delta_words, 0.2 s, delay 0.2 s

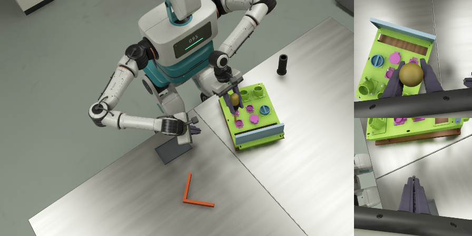R -130 1593 903, 34 86 38, 11 36 -93, 2. L 51 1494 946, 24 92 -30, -79 0 -62, 35. Base. Camera 1663, -12 85 52, 99 14 0

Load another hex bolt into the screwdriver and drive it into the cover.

R right 63 up 14 away 18 tipnear 4 ccw 24 tipright 24 close 2 L right 1 down 5 near 3 tipaway 0 close 11 B500500500
